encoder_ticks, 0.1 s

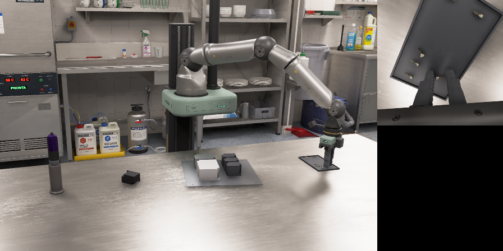R joints -32 73 9 60 -12 49 13, 575 398 16, 0 0 -100, -49 87 0, 18. Torso joints 580. Base. Camera 1755 -597 595, -91 31 -29, 32 95 2
1685,2873,2155,2728,1914,2600,2200,18,580,0,0,2048

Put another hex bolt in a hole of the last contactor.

1686,2865,2155,2735,1914,2601,2201,28,580,0,0,2048
